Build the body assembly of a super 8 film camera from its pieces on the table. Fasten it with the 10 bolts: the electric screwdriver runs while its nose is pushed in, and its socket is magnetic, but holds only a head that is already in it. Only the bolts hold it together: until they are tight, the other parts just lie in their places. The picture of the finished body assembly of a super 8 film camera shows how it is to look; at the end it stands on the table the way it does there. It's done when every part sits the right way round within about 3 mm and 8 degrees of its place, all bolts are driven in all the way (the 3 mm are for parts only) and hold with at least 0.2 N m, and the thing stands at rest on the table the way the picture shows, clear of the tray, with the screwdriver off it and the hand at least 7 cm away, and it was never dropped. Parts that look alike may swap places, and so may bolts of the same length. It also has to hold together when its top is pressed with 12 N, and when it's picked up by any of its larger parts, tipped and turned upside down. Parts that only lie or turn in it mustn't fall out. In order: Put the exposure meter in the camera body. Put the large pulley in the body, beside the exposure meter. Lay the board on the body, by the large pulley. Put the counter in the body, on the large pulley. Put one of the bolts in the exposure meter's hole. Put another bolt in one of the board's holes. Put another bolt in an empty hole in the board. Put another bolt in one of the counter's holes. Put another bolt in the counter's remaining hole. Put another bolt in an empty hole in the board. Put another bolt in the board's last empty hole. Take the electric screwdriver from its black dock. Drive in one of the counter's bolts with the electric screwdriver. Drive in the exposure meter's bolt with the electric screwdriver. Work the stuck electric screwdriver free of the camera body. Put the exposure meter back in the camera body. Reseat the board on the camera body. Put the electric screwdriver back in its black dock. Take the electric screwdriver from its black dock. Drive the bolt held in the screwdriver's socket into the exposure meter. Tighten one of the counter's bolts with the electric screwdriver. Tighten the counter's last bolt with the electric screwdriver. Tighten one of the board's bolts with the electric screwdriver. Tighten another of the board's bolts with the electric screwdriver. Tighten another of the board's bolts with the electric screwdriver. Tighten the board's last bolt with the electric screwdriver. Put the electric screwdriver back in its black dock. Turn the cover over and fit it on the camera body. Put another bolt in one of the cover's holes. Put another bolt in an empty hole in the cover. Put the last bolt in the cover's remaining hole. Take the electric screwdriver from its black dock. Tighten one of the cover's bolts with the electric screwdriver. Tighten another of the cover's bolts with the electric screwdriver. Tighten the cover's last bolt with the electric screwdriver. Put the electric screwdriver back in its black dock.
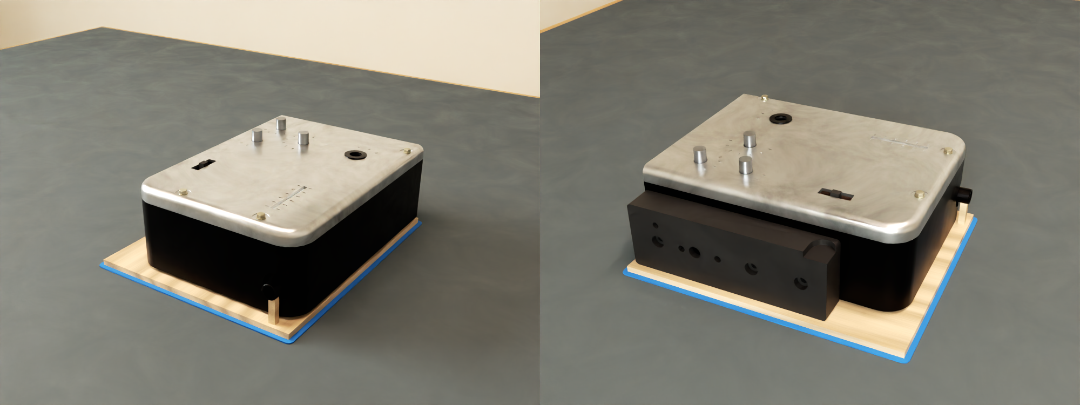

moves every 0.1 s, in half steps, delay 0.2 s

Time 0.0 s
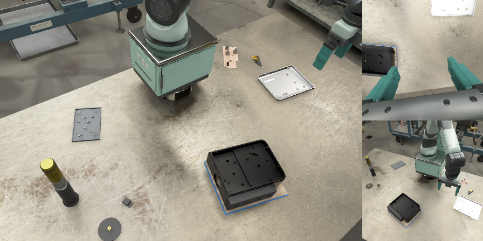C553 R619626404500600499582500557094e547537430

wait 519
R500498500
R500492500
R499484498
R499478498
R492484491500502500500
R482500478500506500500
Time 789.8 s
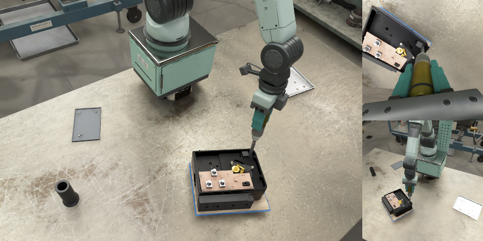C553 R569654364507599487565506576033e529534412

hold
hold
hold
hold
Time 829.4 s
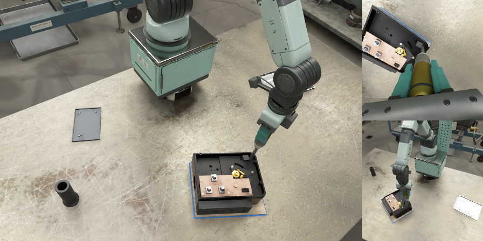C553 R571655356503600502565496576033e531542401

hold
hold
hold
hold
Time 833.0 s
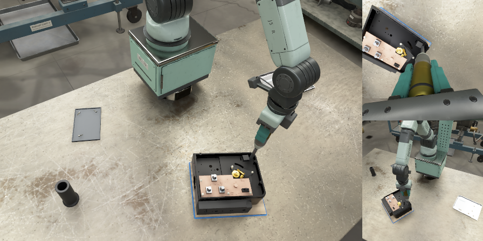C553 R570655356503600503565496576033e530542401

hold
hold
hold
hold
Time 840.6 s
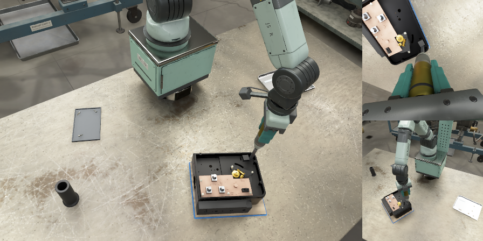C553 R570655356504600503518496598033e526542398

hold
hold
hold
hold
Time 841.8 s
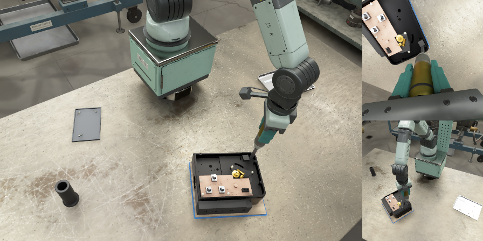C553 R570655356504600503518496598033e526542398

hold
hold
hold
hold
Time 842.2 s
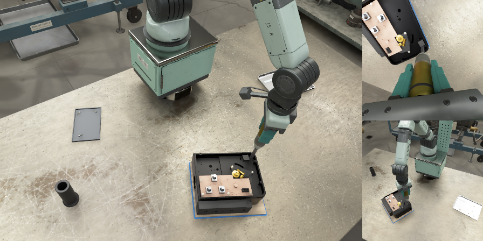C553 R570655356504600503518496598033e526542398

hold
hold
hold
hold
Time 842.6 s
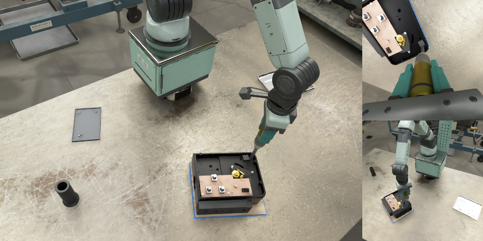C553 R570655356504600503518496598033e526542398

hold
hold
hold
hold
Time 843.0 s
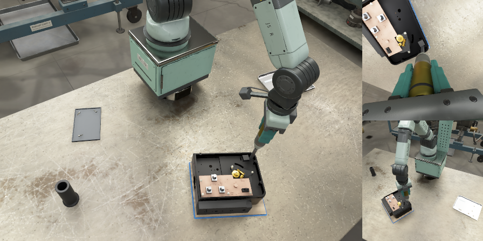C553 R570655356504600503518496598033e526542398

hold
hold
hold
hold
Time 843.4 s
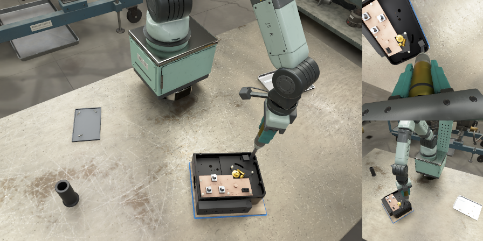C553 R570655356504600503518496598033e526542398

hold
hold
hold
hold
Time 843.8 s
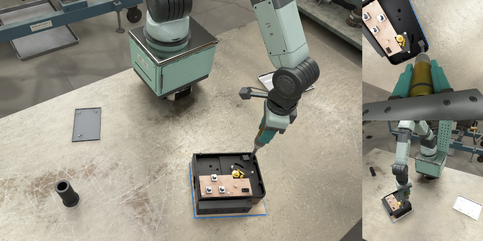C553 R570655356504600503518496598033e526542398

hold
hold
hold
hold
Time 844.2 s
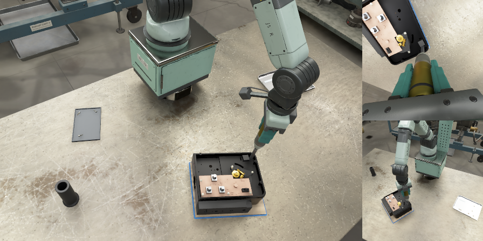C553 R570655356504600503518496598033e526542398

hold
hold
hold
hold
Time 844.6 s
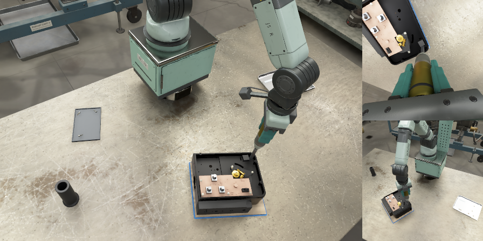C553 R570655356504600503518496598033e526542398

hold
hold
hold
hold
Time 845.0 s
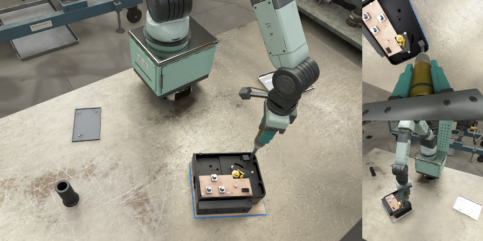C553 R570655356504600503518496598033e526542398

hold
hold
hold
hold
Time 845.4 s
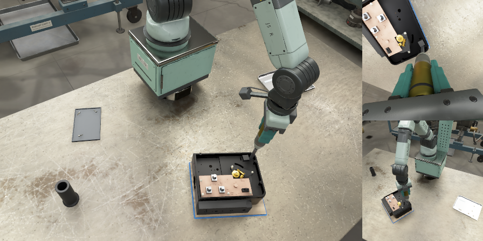C553 R570655356504600503518496598033e526542398

hold
hold
hold
hold
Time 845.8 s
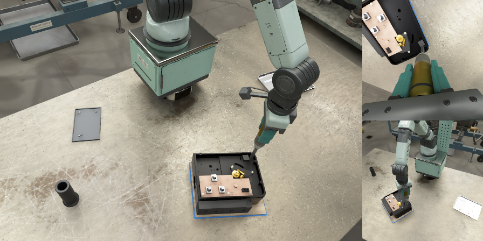C553 R570655356504600503518496598033e526542398

hold
hold
hold
hold
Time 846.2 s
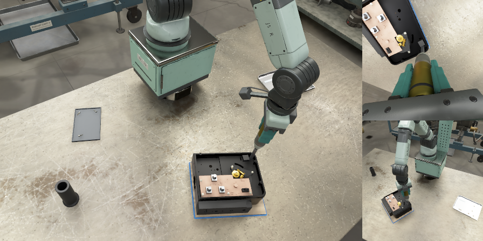C553 R570655356504600503518496598033e526542398

hold
hold
hold
hold
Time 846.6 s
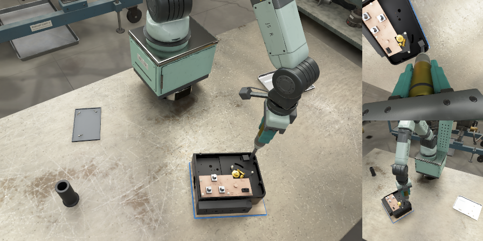C553 R570655356504600503518496598033e526542398

hold
hold
hold
hold
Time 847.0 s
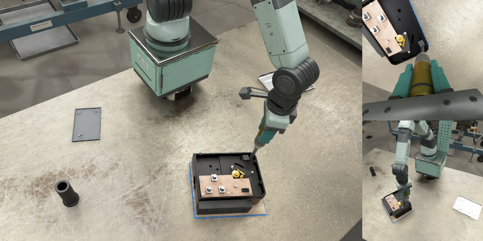C553 R570655356504600503518496598033e526542398

hold
hold
hold
R498496501
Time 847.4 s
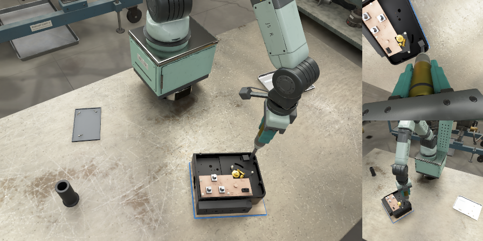C553 R570655356504600503518496598033e526542398

hold
hold
R497494499
hold
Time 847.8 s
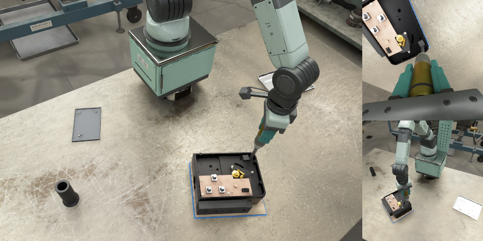C553 R570655356504600503518497598033e526542398

hold
hold
hold
hold
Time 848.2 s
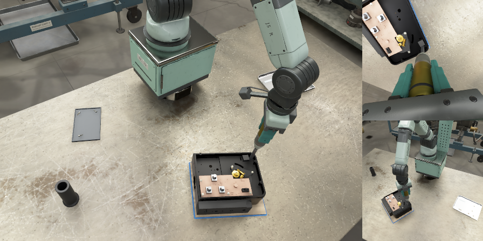C553 R570655356504600503518497598033e526542398

hold
hold
hold
hold
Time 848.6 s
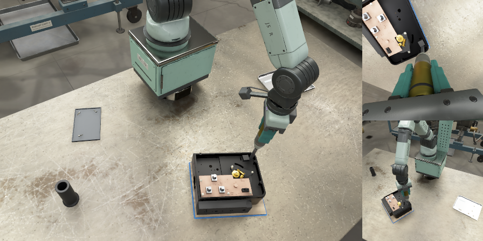C553 R570655356504600503518497598033e526542398

hold
hold
hold
hold
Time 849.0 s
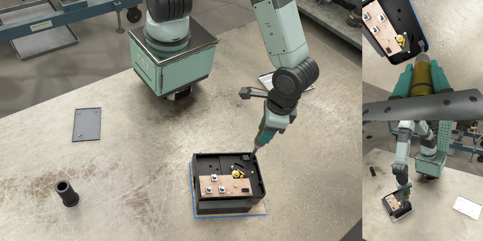C553 R570655356504600503518497598033e526542398

hold
hold
hold
hold
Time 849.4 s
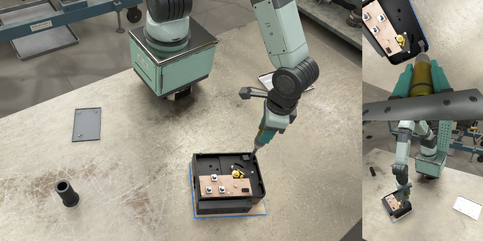C553 R570655356504600503518497598033e526542398

hold
hold
hold
hold
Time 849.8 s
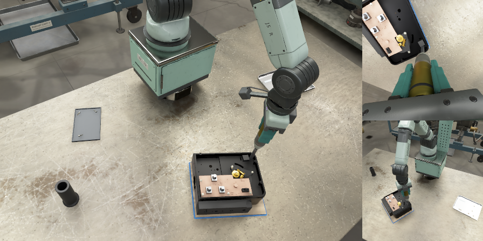C553 R570655356504600503518497598033e526542398

hold
hold
hold
hold
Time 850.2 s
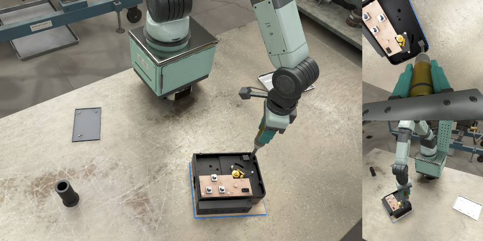C553 R570655356504600503518497598033e526542398

hold
hold
hold
hold
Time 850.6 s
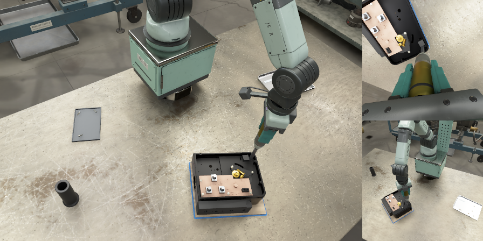C553 R570655356504600503518497598033e526542398

hold
hold
hold
hold
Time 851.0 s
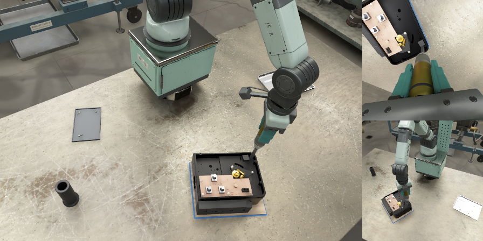C553 R570655356504600503518497598033e526542398

hold
hold
hold
hold
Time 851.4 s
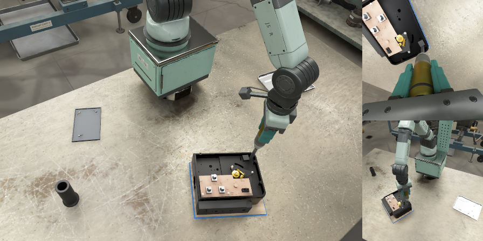C553 R570655356504600503518497598033e526542398

hold
hold
hold
hold
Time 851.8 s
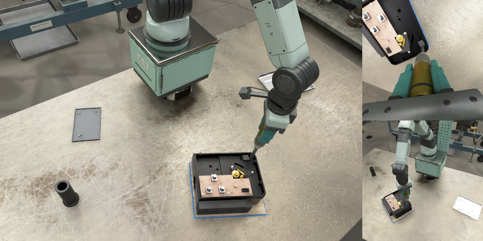C553 R570655356504600503518497598033e526542398

hold
hold
hold
hold
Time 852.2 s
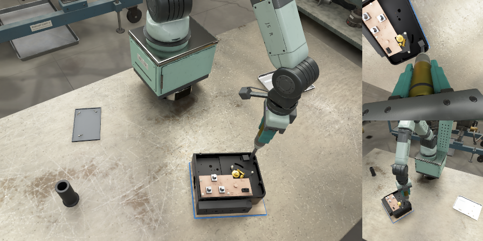C553 R570655356504600503518497598033e526542398

hold
hold
hold
hold
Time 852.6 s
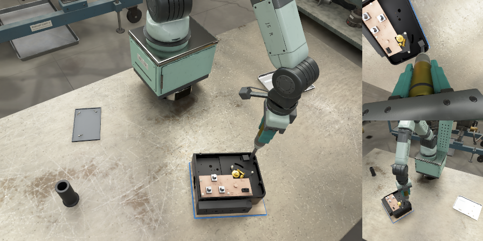C553 R570655356504600503518497598033e526542398

hold
hold
hold
hold
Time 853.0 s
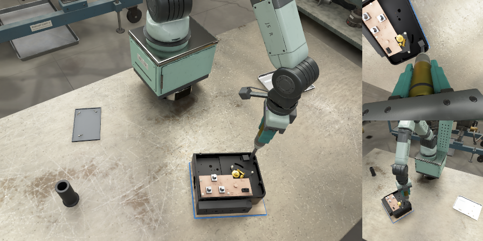C553 R570655356504600503518497598033e526542398

hold
hold
hold
hold
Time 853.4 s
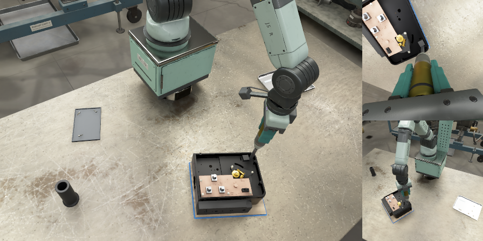C553 R570655356504600503518497598033e526542398

hold
hold
hold
hold
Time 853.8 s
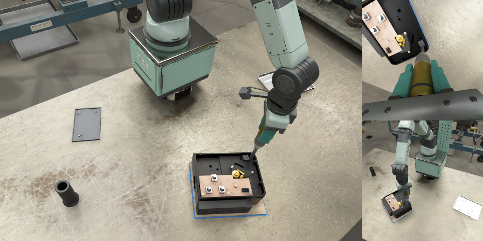C553 R570655356504600503518497598033e526542398

hold
hold
hold
hold
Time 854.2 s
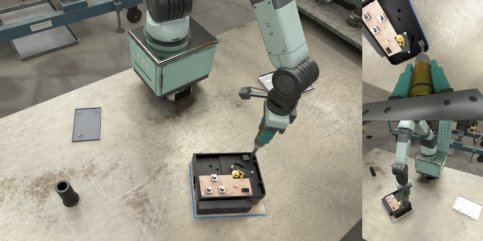C553 R570655356504600503518497598033e526542398

hold
hold
hold
hold
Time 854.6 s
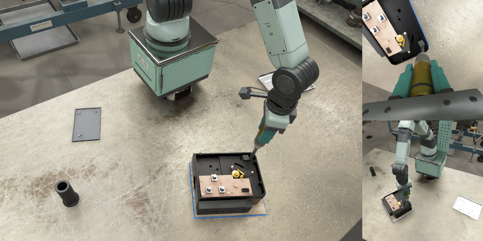C553 R570655356504600503518497598033e526542398

hold
hold
hold
hold
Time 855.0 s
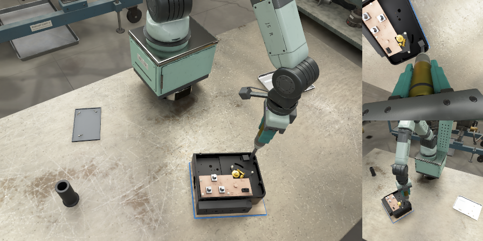C553 R570655356504600503518497598033e526542398

hold
hold
hold
hold
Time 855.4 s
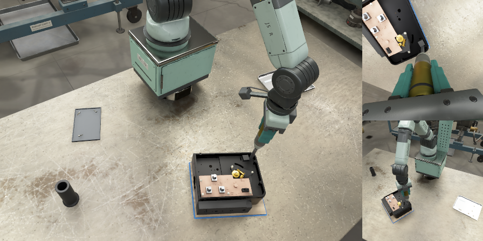C553 R570655356504600503518497598033e526542398

hold
hold
hold
hold
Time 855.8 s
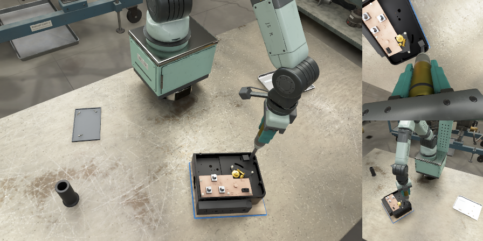C553 R570655356504600503518497598033e526542398

hold
hold
hold
R500496500499500503500
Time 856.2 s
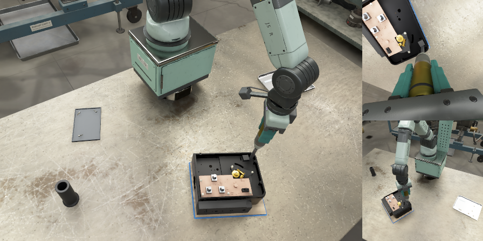C553 R570655356504600503518497598033e526542398

R500498500
R500500500
R500502500
R500504500
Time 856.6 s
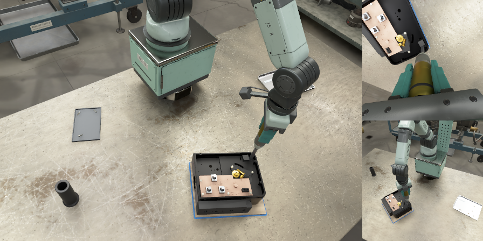C553 R570655356503600503518497598033e526542398

R500506500500500500500
R498508501
R501508502
R501508502
